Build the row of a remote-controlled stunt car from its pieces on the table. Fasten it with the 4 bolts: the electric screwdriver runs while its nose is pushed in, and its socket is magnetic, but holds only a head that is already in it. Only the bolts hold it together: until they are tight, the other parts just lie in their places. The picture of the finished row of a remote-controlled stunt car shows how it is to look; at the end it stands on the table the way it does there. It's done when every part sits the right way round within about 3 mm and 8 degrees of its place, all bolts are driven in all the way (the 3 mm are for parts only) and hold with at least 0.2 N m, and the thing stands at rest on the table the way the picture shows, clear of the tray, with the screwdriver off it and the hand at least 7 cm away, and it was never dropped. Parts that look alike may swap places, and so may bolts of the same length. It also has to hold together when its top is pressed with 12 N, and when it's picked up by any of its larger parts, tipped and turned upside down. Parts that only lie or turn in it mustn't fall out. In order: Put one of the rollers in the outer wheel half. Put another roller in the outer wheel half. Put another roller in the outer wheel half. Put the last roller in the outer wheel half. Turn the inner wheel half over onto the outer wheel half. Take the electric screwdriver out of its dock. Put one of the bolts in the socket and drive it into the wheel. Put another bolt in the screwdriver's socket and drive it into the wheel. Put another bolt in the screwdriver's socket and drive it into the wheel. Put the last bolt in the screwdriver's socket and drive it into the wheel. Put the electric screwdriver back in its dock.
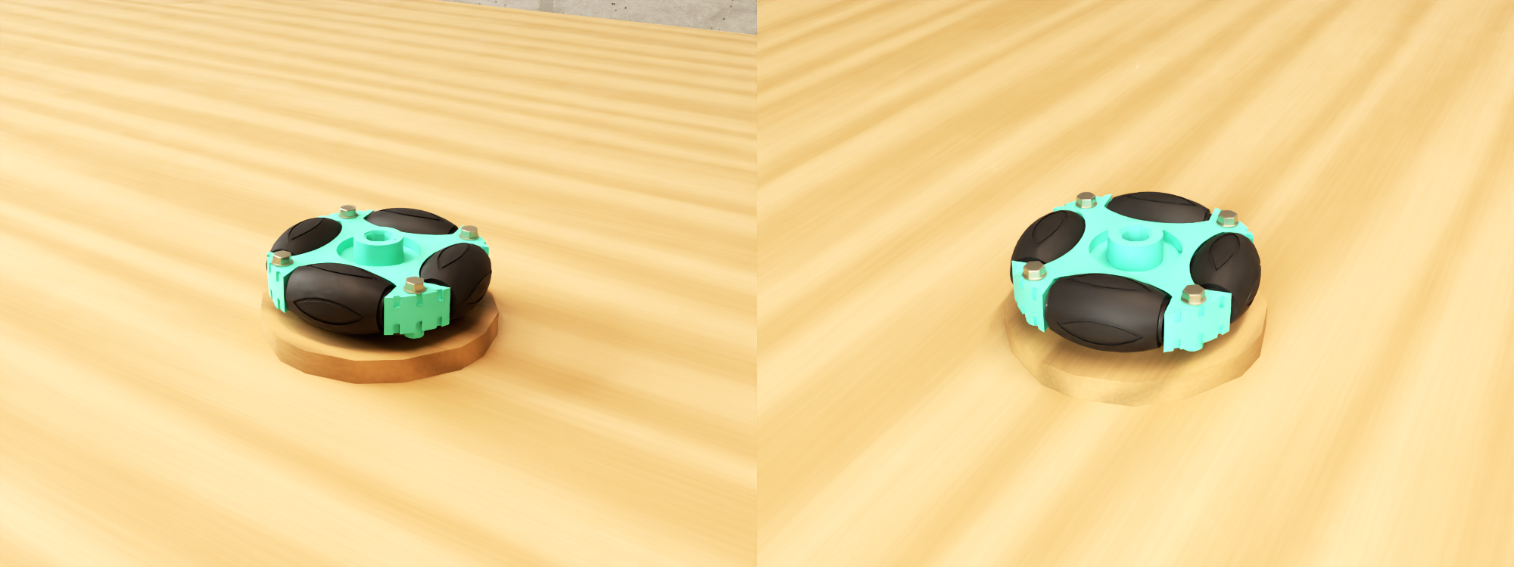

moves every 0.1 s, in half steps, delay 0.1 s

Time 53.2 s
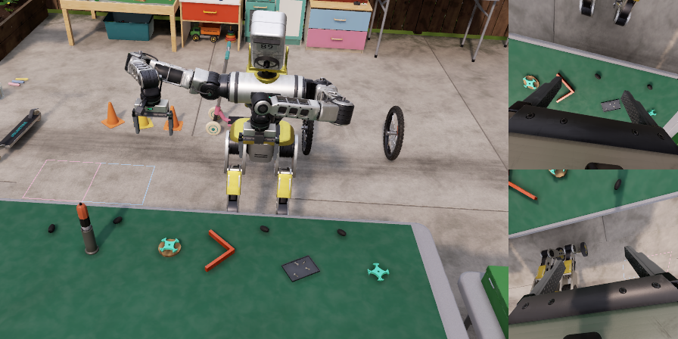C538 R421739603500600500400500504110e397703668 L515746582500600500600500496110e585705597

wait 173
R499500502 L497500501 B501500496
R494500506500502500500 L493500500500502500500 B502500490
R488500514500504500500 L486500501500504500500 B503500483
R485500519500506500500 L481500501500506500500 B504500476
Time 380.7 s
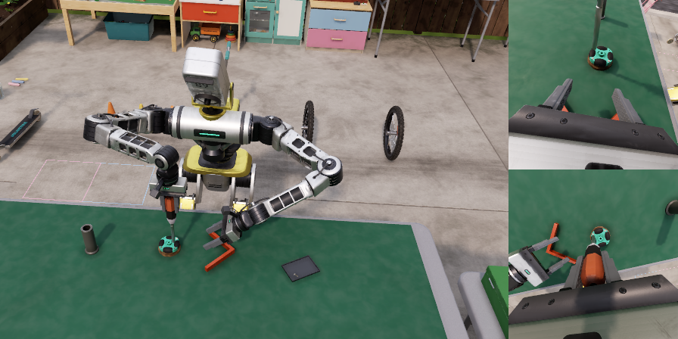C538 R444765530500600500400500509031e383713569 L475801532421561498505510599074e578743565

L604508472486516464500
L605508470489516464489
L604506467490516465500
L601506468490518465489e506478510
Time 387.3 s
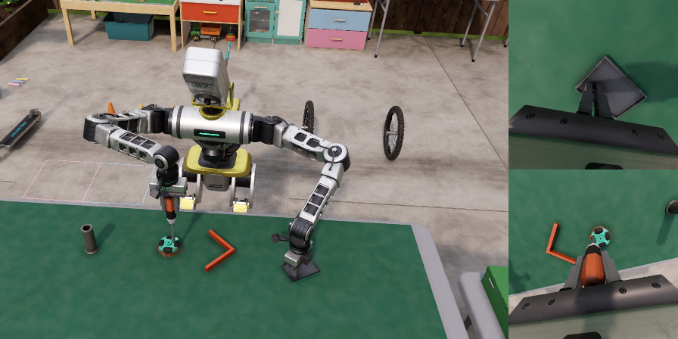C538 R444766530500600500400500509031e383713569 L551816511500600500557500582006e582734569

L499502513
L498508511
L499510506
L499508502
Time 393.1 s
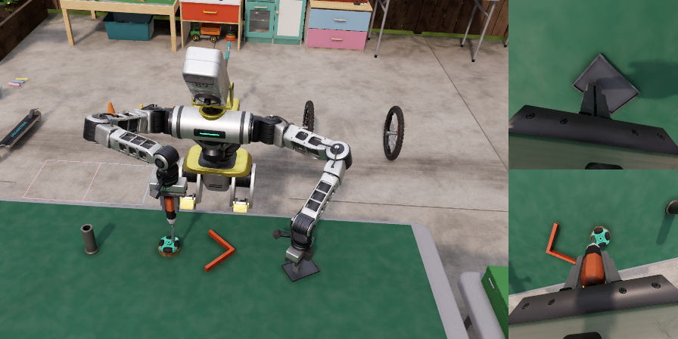C538 R444765530500600500400500509031e383713569 L552812512500600500557500582002e585733572

R500496500 L441468506503490527500
R502492501 L416482509506488538500
R502484501 L397490510509486544500
R502472501 L389490508512484548500
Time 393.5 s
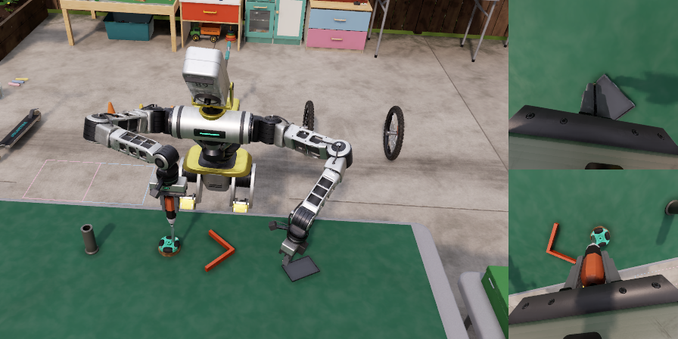C538 R444765530500600500400500509031e383712569 L537805514476597503549510587002e585734572

R503464499 L388488507512484551500
R507462492 L390488506512484551500
R513462485 L393490505515486550500e487530483
R520468477 L393492505517488551500
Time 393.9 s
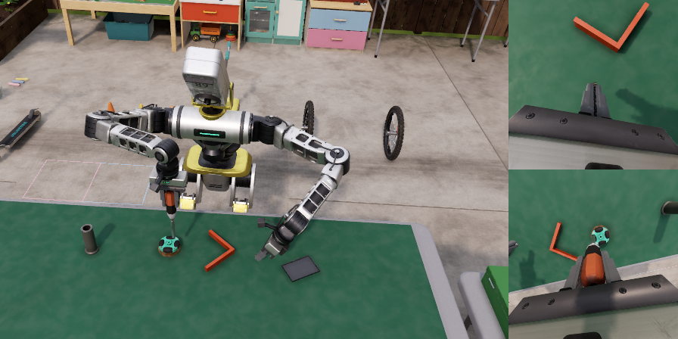C538 R445758530500600500400500509031e385710569 L515803515446584507535515592002e583739570

R526476471 L394492504517488551500
R527484469 L396492505518488549500
R523488472 L395490506519490548500
R515492481 L395488506520490549500e464562479
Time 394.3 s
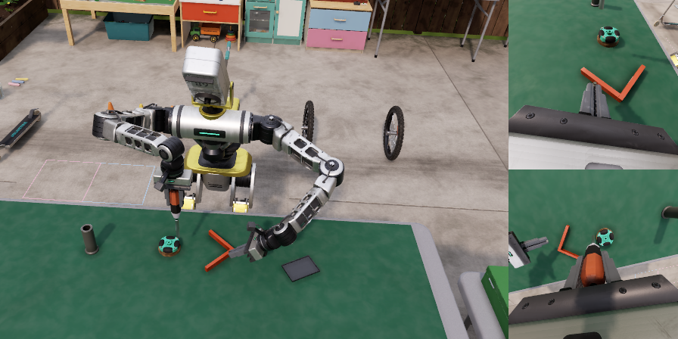C538 R450753524500600500400500509031e392708566 L492801517418556511522513597002e579748565

R507494488 L398486508520492546500
R503496495 L407486509517494539500
L417486508513496530500
L427490507507498520500
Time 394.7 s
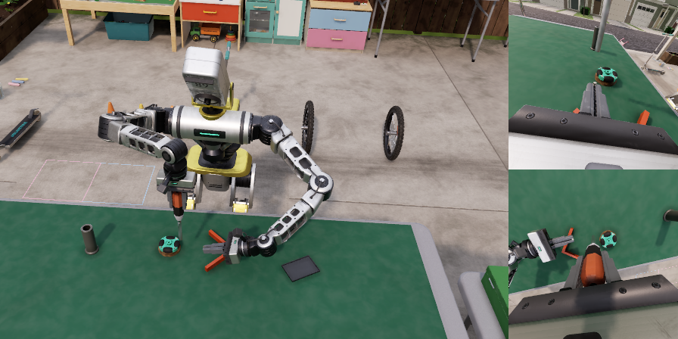C538 R452752521500600500400500509031e396708565 L469798519404524512513503599002e570762562

L437494505505500512500
L449498505
L460498505
L473500503e484496491
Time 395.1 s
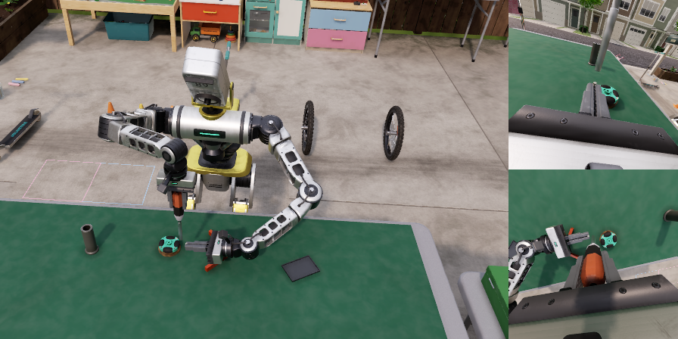C538 R452752521500600500400500509031e396708565 L455797521402514513513500599002e561768559

L485500503
R500498500
hold
hold
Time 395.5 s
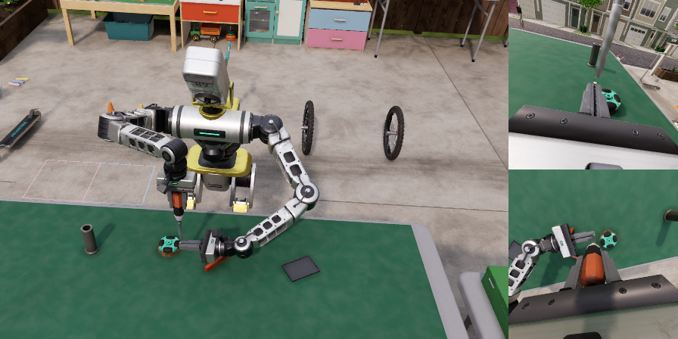C538 R452752521500600500400500509031e396708565 L451797521402514513513500599002e559768557

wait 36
L500496500
L501490498
L501486498
L501484498
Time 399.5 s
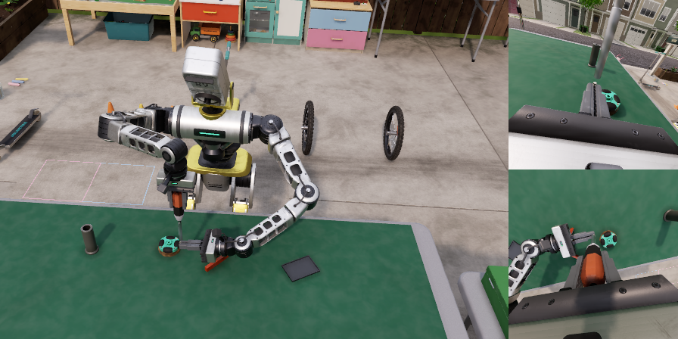C538 R452752521500600500400500509031e396708565 L451796521402514513513500599002e559768557

L502484501
L501486503
L501488503
L500486500
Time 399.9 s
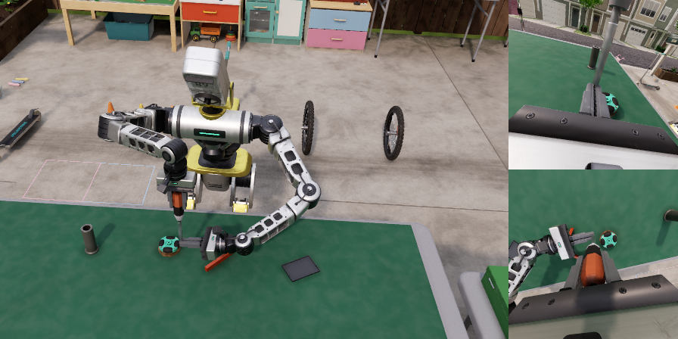C538 R452751521500600500400500509031e396708565 L452793521402514512513500599002e560766557

L500484500
L500486500
hold
hold
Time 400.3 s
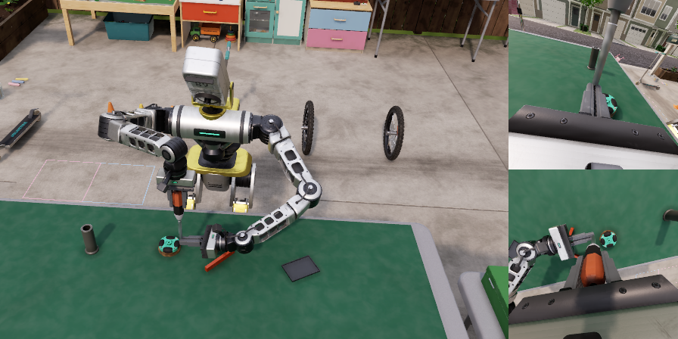C538 R452751521500600500400500509030e397708565 L452791521402515513513500599002e561764557

hold
L498500499
L498504499
L498506499
